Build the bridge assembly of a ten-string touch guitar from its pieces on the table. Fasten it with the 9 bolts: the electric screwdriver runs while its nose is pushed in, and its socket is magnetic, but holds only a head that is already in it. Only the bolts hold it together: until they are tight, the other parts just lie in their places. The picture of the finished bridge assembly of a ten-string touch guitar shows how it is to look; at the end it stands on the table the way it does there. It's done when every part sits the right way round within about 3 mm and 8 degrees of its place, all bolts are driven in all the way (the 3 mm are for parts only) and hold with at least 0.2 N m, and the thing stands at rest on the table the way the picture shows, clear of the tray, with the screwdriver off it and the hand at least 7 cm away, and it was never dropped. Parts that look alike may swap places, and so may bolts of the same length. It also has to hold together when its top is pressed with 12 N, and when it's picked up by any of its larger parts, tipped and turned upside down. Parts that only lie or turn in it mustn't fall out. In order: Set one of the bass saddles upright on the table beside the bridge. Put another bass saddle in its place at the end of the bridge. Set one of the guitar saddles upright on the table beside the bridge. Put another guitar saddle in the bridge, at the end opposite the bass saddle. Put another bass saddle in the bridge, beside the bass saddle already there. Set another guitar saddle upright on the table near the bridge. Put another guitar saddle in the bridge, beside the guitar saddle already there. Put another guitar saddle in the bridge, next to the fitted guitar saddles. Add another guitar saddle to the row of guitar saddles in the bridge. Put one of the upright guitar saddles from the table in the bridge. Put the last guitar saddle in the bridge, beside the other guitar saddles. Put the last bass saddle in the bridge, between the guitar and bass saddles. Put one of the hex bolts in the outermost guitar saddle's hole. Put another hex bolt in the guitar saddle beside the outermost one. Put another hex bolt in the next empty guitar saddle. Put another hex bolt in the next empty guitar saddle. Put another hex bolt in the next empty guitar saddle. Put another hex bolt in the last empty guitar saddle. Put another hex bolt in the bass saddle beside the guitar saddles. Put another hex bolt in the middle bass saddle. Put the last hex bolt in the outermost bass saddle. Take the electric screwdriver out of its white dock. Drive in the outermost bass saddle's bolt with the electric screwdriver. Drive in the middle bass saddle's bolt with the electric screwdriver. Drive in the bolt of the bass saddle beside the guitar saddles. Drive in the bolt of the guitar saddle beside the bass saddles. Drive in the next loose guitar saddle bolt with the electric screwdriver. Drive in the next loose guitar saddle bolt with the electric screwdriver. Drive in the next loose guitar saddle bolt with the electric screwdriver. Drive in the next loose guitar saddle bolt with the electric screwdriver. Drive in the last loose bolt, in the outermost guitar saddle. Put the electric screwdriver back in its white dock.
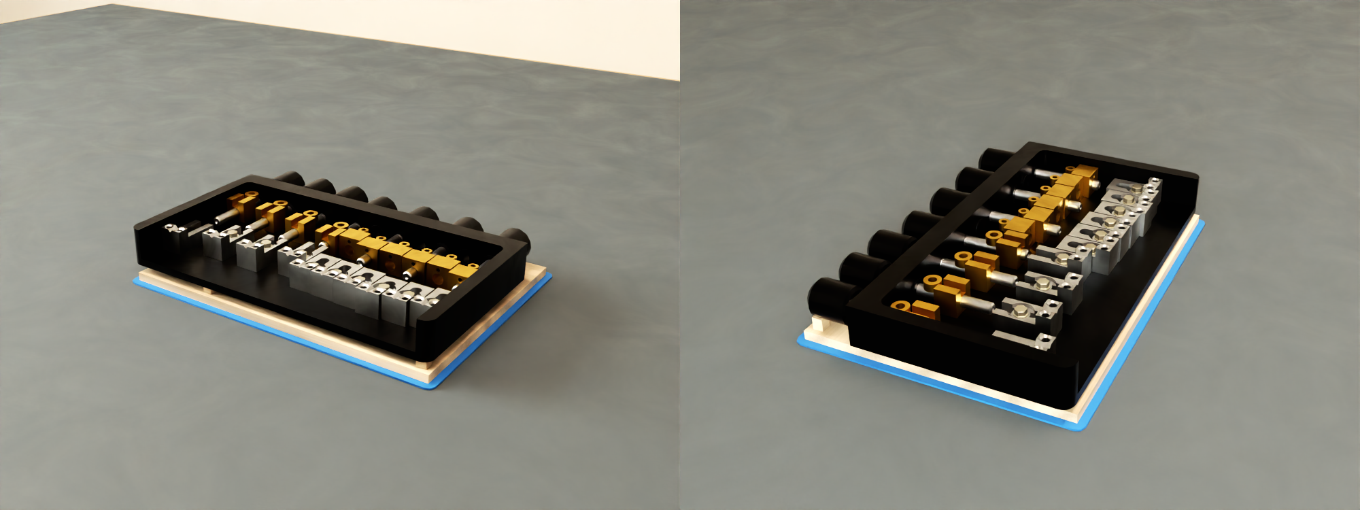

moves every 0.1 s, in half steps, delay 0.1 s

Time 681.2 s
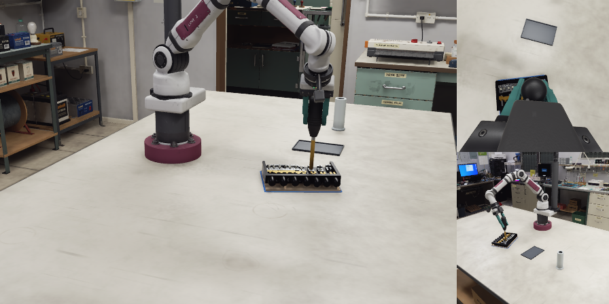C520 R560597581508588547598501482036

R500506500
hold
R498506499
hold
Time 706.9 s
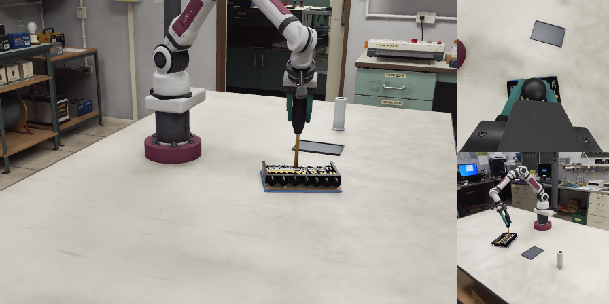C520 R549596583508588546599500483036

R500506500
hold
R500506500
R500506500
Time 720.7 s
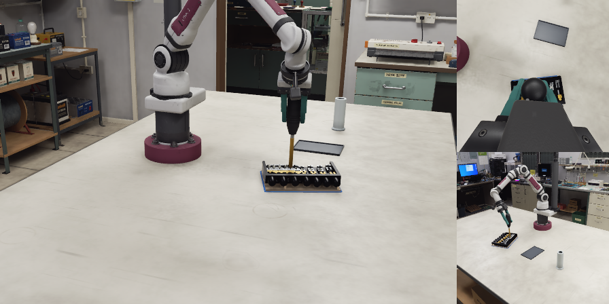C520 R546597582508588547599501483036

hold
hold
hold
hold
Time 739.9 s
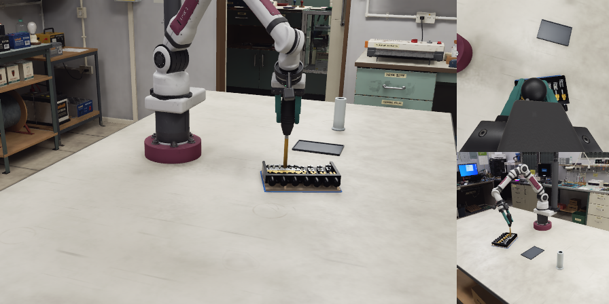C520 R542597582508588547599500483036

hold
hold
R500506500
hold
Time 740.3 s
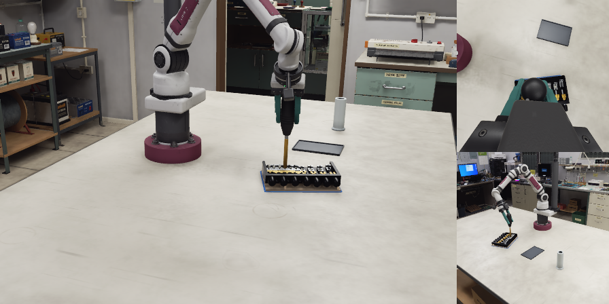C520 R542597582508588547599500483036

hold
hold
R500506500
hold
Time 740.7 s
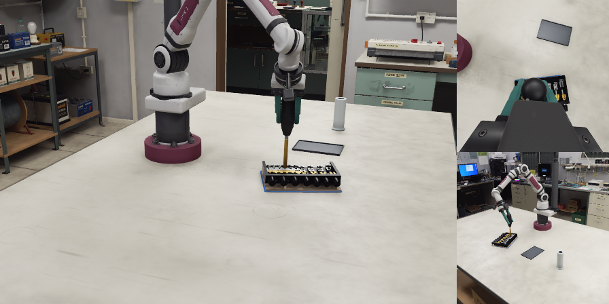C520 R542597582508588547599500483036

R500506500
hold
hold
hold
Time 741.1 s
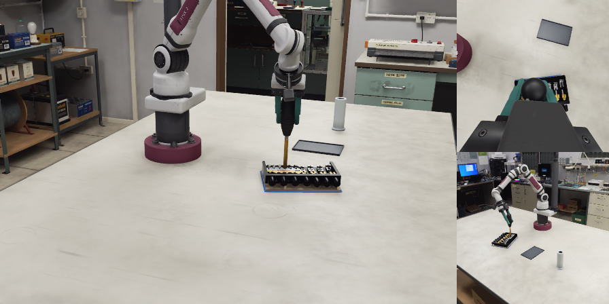C520 R542598582508588547599500483036

R500506500
hold
hold
R498506499
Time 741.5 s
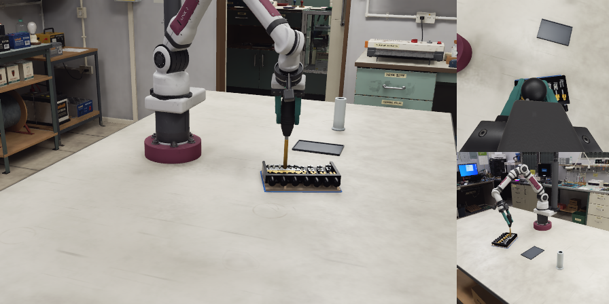C520 R542598582508588547599500483036

hold
R500506500
hold
hold
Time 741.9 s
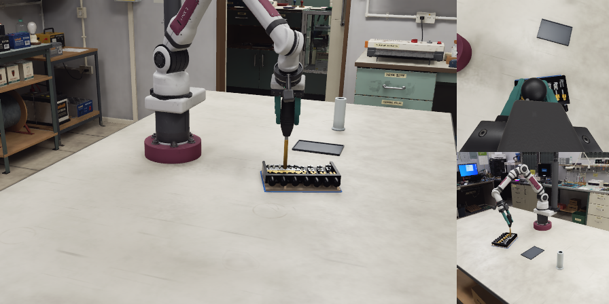C520 R542598582508588547599500483036

hold
hold
hold
hold
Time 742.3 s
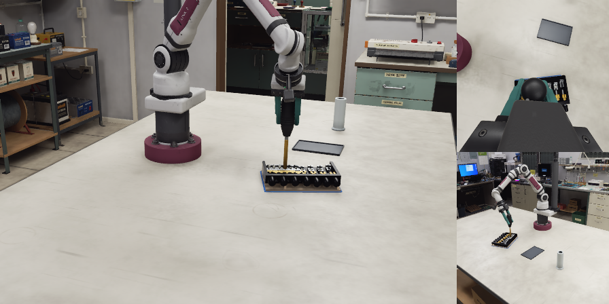C520 R542598582508588547599500483036

hold
hold
hold
hold
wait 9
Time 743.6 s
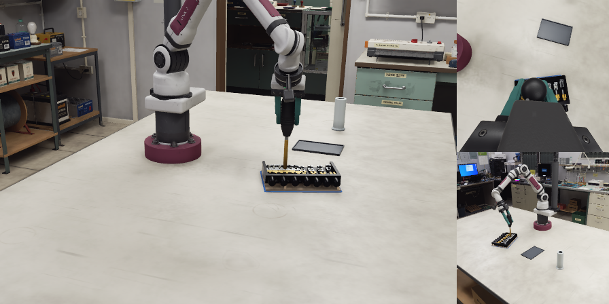C520 R542598582508588547599500483036

hold
hold
hold
hold
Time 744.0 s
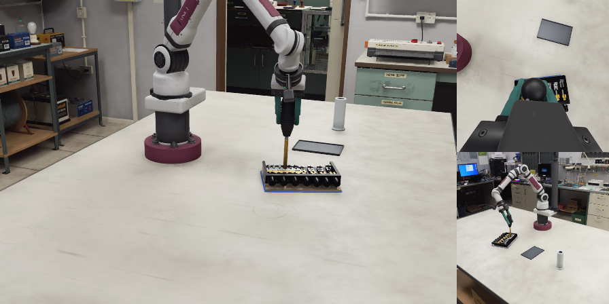C520 R542598582508588547599500483036

hold
hold
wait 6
R500500500
R500490500
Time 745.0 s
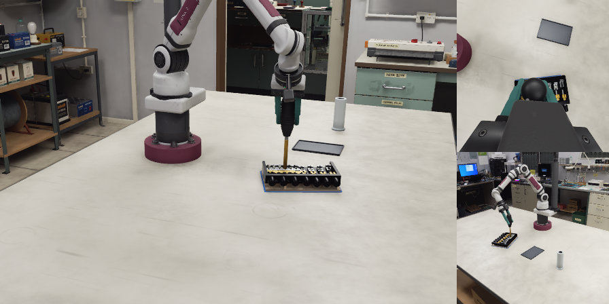C520 R542598582508588547599500483036

R500484500
R500478500
R498482499
R496490499
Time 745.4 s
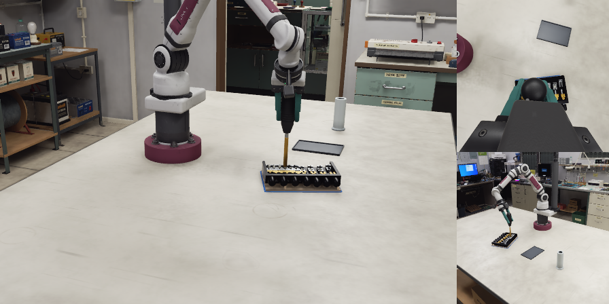C520 R542595583508588546599500483036

R492496500
R485500500
R485500500
R487500500
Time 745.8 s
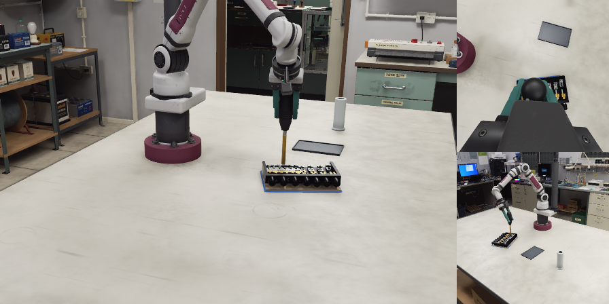C520 R540594583508588546599500483036

hold
hold
R498498499
hold
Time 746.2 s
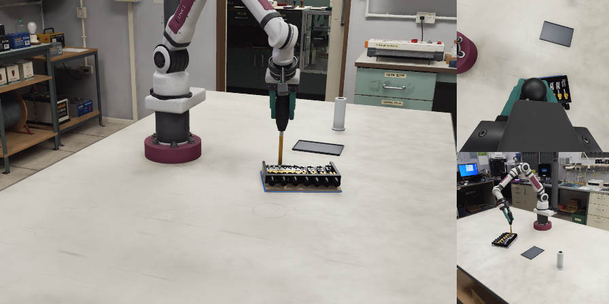C520 R539594583508588546599500483036

R500498500
hold
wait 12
R500502500
R500504500
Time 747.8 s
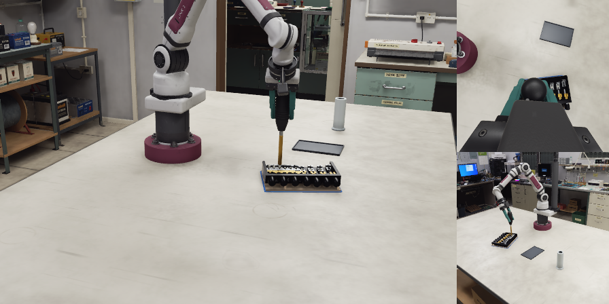C520 R538594583508588546599500483036

R500504500
R500504500
R500506500
R500506500
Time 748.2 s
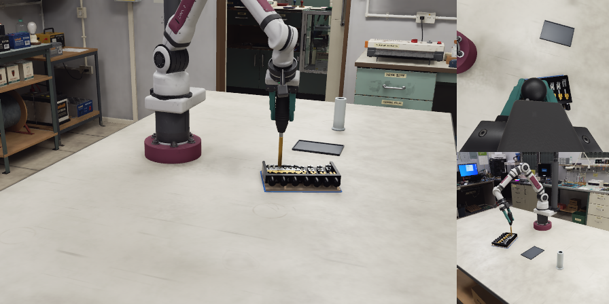C520 R538595583508588546599500483036

hold
hold
hold
hold
hold
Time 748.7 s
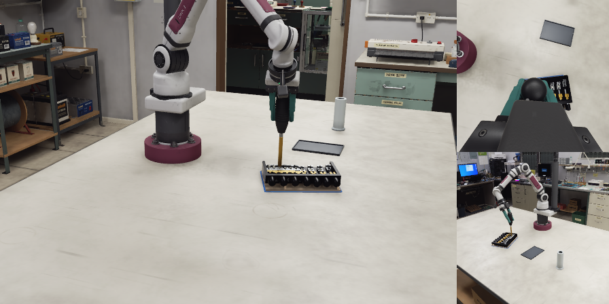C520 R538596583508588546599500483036

hold
hold
hold
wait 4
R500504500
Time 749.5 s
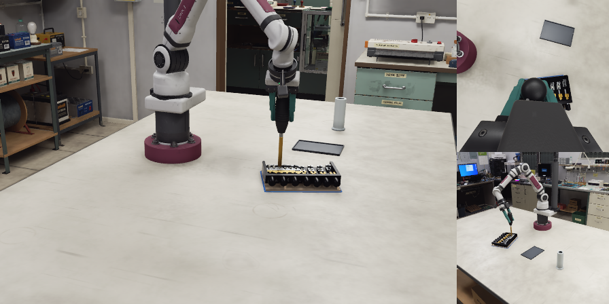C520 R538596583508588546599500483036

R500506500
hold
hold
hold
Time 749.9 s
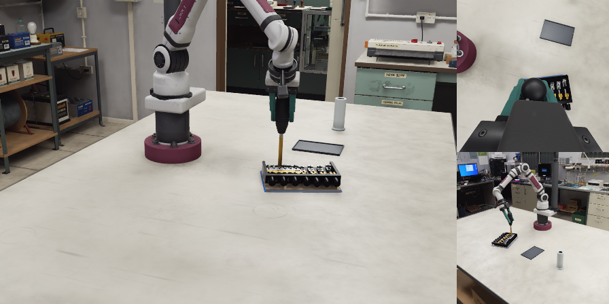C520 R539596582508588546599500483036

R500504500
R500506500
hold
hold
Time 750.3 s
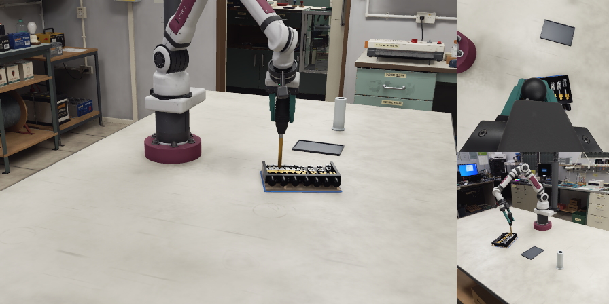C520 R538596583508588546599500483036

hold
hold
R500506500
hold
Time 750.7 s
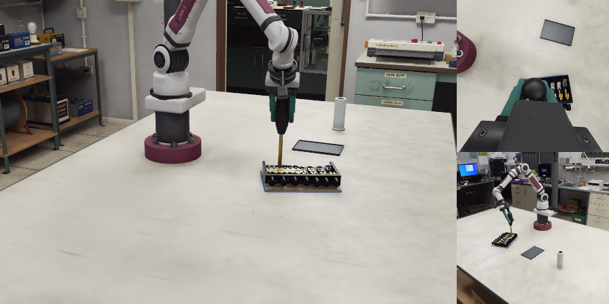C520 R538596583508588546599500483036

R500504500
hold
hold
R500506500
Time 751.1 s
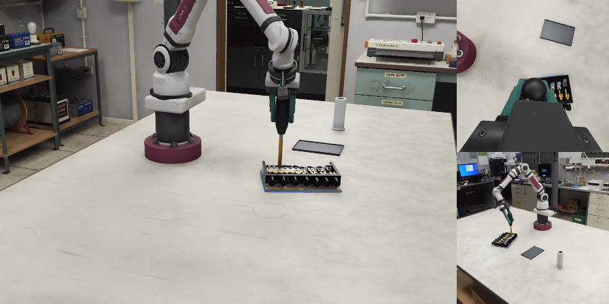C520 R538597582508588546599501483036

hold
hold
hold
hold
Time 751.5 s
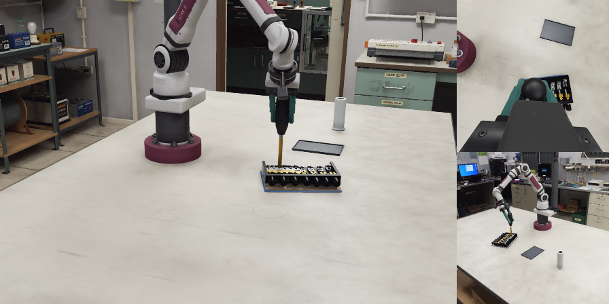C520 R538597582508588546599501483036

hold
R500506500
hold
hold
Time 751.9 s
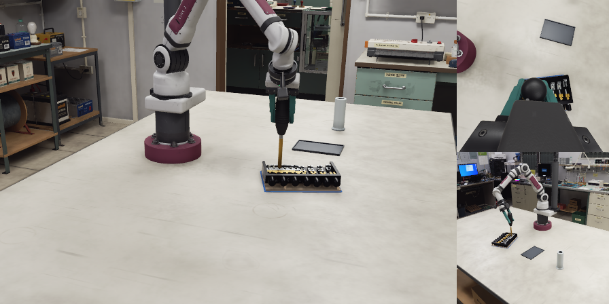C520 R538597582508588546599501483036

hold
hold
R500506500
hold
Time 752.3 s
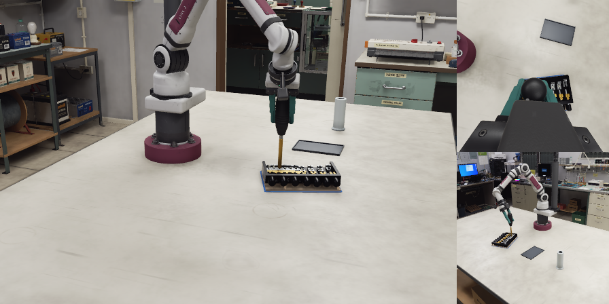C520 R538597582508588546599501483036

R500504500
hold
hold
hold
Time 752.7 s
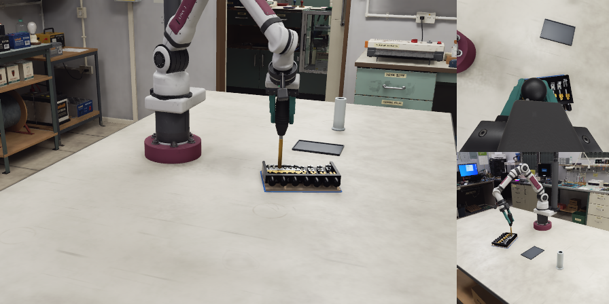C520 R538597582508588546599501483036

R500506500
hold
hold
hold
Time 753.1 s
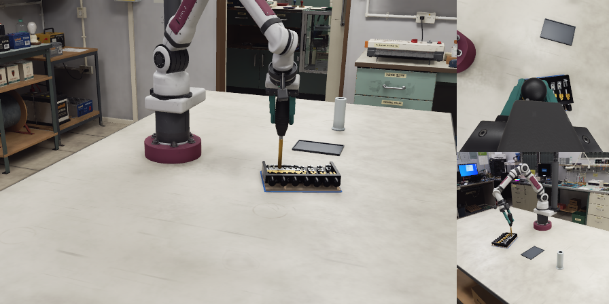C520 R538598582508588546599501483036

hold
hold
hold
hold
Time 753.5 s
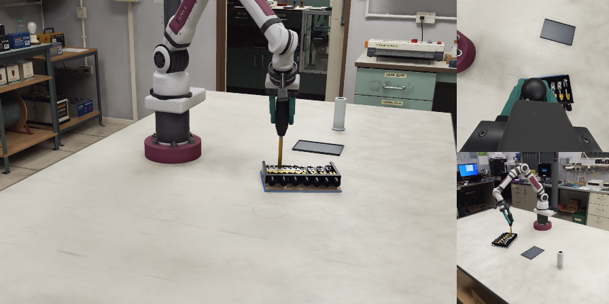C520 R538598582508588546599501483036

hold
hold
R500504500
R500506500
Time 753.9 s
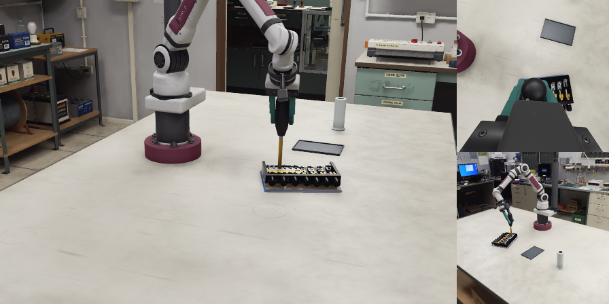C520 R538598582507588547599500484036

hold
hold
hold
hold
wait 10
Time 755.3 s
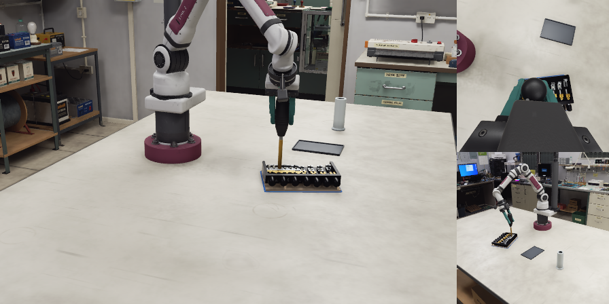C520 R538598582508588546599500483036

hold
hold
hold
hold
hold
